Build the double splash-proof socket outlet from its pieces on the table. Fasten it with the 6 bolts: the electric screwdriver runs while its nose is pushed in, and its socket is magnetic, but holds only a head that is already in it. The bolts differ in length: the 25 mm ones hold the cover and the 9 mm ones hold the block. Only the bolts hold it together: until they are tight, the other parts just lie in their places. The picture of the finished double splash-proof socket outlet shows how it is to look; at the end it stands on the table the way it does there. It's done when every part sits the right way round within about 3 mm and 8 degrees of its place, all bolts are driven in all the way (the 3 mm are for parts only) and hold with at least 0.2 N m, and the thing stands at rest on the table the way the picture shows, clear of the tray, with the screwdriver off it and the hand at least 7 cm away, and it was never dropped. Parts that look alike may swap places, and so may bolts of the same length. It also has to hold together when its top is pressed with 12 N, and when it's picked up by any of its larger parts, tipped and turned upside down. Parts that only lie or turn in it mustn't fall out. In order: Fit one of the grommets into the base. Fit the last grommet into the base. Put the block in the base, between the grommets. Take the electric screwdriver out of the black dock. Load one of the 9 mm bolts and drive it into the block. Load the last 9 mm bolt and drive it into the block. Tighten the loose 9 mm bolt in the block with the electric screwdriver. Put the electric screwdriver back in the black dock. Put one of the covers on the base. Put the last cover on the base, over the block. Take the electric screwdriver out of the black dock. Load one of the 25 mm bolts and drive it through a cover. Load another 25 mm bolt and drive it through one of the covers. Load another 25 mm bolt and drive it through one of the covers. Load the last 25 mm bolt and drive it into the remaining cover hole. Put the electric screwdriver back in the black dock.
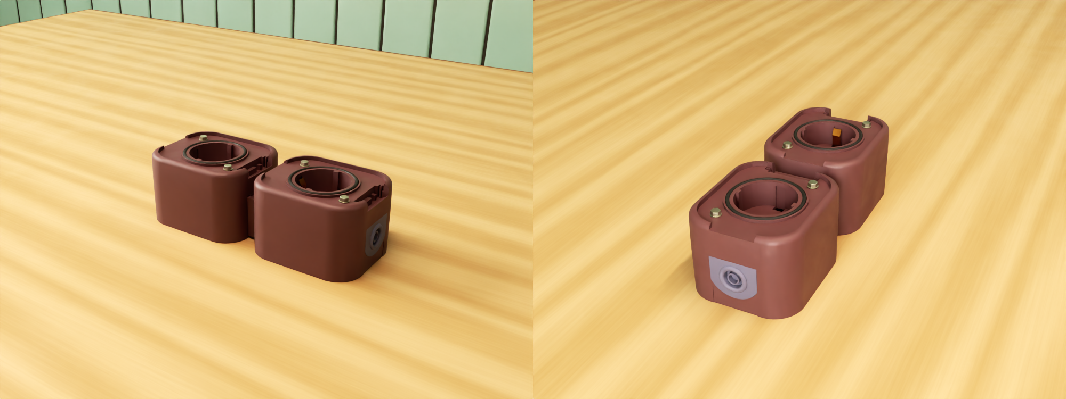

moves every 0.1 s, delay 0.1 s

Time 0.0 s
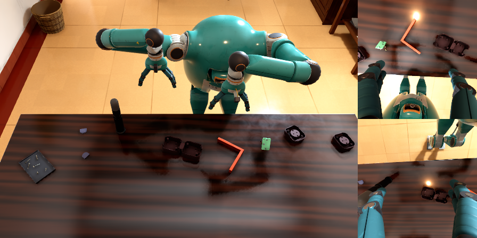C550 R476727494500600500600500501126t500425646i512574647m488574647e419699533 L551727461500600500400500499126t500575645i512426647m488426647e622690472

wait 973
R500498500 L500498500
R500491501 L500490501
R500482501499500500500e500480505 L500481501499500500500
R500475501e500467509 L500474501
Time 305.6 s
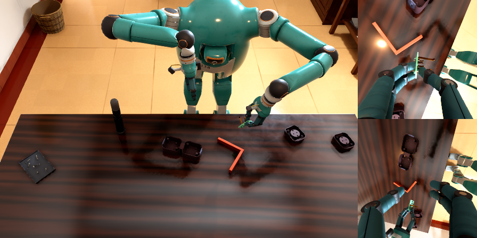C550 R516724478516597480492521597051t500465646i512534647m488533647e435670513 L575753464469594516465473590002t500510646i512490647m488490647e650699503

R533514502499512493500 L468499504529494512500
R532516503499513493500 L469499504529495511500
R529519502499514492500 L471501503529496510500
R526521499499514492500 L474502502528496508500
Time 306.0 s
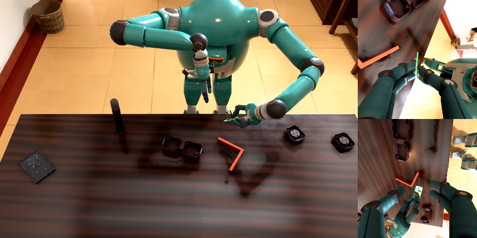C550 R531730479521595475513523597051t500465646i512534647m488533647e445671505 L560751467451572549466432565002t500510646i512490647m488490647e637708496

R518518498499512493500e512507491 L481502502522497506500
R510512498499508495500 L488501501514499504500
R504506499500504497500 L494500501507500502500
R501504500
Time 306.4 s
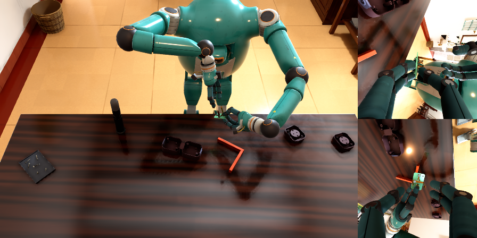C550 R539737478525592470532522592051t500465646i512534647m488533647e450674501 L551751468443547567472412538002t500510646i512490647m488490647e623716493

hold
hold
hold
hold
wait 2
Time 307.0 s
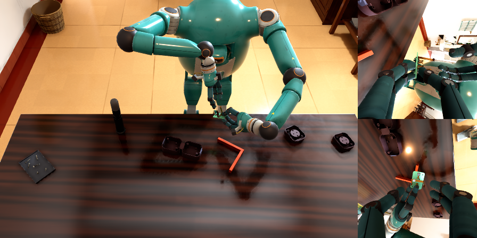C550 R539738478526592470533521592051t500465646i512534647m488533647e450675501 L551751468442545568472411536002t500510646i512490647m488490647e622717493

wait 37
R500502499t500501500
R501505499499500500500 Li500504499
R502510498t500502500i500498500m500498500
R504514497499500499500t500506499i500495499m500495499 Lm500506497
R504515496t500510498i500492499m500491498
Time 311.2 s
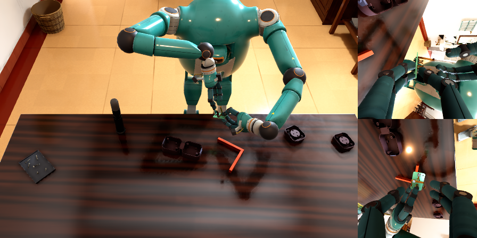C550 R540740478526592469533522592050t500466646i512533647m488533647e451676500 L551751468442545568472411536002t500510646i512490647m488490647e622717493

R504513496499499500500t500514497i500489498m500488498
R503510497t500498501i500501501m500501501 Li500505498
R502506498m500505501
R501503498t500491502m500506501 L499500500
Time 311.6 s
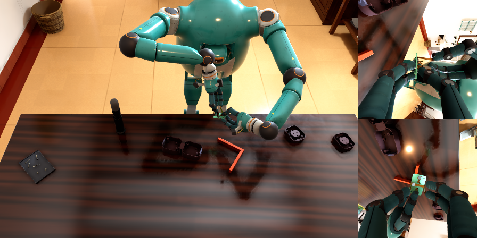C550 R541746476526591468532523592032t500476644i512525645m488525646e452680498 L551752468442545568472411536002t500510646i512490647m488491647e622717493

Rt500496500i500502500 Lm500505498
R500501500t500499500m500501500
hold
Rt500501500
hold
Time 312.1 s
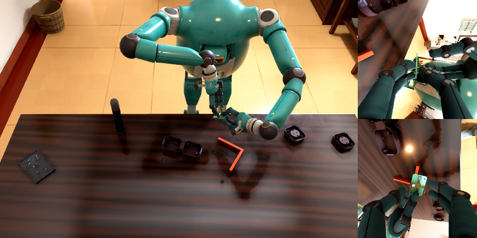C550 R542747476526591468532523592044t500468646i512530647m488530647e453681498 L551752468442545568472411536002t500510646i512490647m488491647e622717493

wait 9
Lm500505499
hold
hold
hold
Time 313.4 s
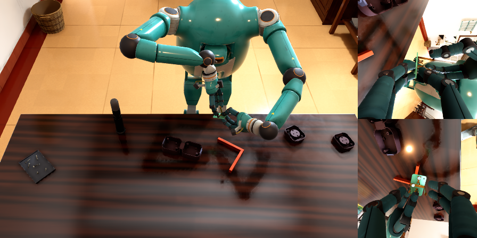C550 R542746476526591468532523592044t500469645i512530647m488530647e453681498 L551752468442545568472411536002t500510646i512490647m488490647e622717493

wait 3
Rt500504500i500496500m500496500
Rt500512500i500489500m500488500
Rt500503499i500497499m500497499
Rt500506499i500495499m500495499
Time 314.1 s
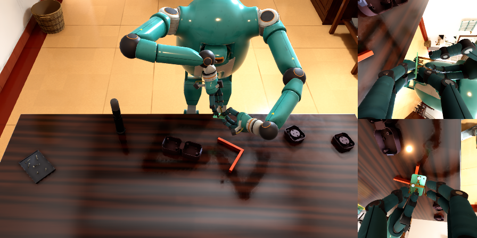C550 R542746476526591468532523592032t500475646i512524647m488524647e453681498 L551752468442545568472411536002t500510646i512490647m488490647e622717493

Rt500505498i500496499m500496499
hold
hold
Rm500495499
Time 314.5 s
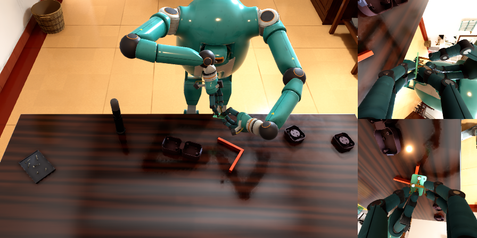C550 R542747475526591468532523592027t500477645i512520646m488523646e453681498 L551751468442545568472411536002t500510646i512491647m488490647e622717493

Ri500499500
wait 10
Rm500495499
hold
hold
hold
hold
Lm500506497
hold
Rt500503500
Lm500505498
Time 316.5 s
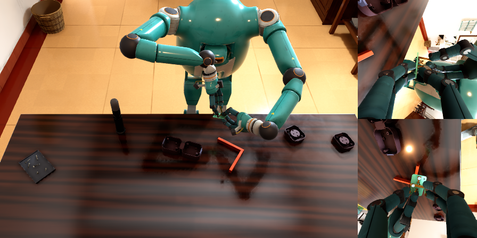C550 R542747476526591468532523592026t500477645i512519645m488523646e453681498 L551751468442545568472411536002t500510646i512491647m488491647e622717493

hold
Rt500504499i500499500m500494499
hold
Rt500505499
Ri500499500
Rm500494498
Ri500499500m500493498
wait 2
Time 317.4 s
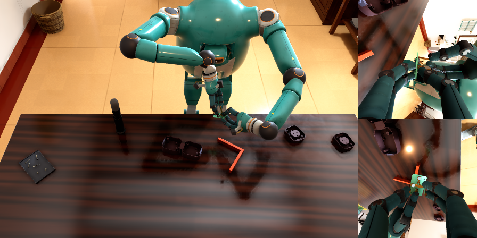C550 R542747476526591468532523592025t500478645i512517645m488523647e453681498 L551751468442545568472411536003t500510646i512491647m488490647e622717493

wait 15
Lm500504498
Lt500497499i500502499m500502499
Lt500501500i500499500m500499500
Lt500502500i500498500m500498500
Lt500503500i500497500m500497500
Lt500504500i500496500m500496500
Lt500508500i500492500m500492500
Lm500494500
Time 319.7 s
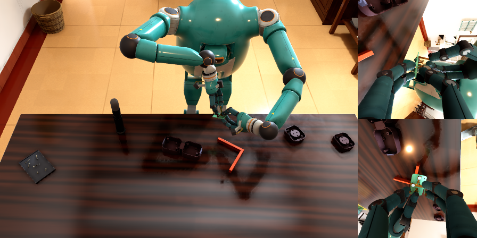C550 R542747476526591468532523592025t500478645i512517645m488523647e453681498 L551752468442545568472411536009t500513646i512488647m488487647e622717493

hold
hold
hold
hold
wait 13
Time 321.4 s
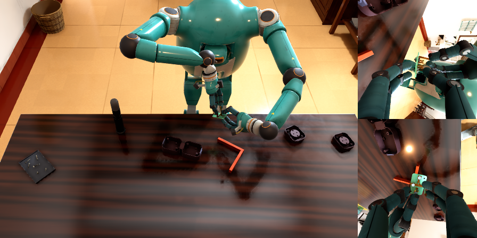C550 R542746476526591468532523592025t500478645i512517645m488523647e453681498 L551752468442545568472411536022t500520646i512481647m488481647e622717493

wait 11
L502499498
L504497495
L508493490
L513489484
R499500499501502500500 L517488483496500496500
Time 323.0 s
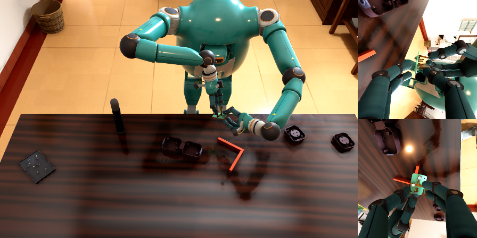C550 R542746476526591468532523592025t500478645i512517645m488523647e453681498 L553750466442545568472411536022t500520646i512481647m488481647e621716492

R496501496503506499500 L520489487488500490500
R491502491505511499500e497499502 L524492495482500485500
R485503485509518498500 L528496504479500482500
R480504480511523498500 L532501512479500481500
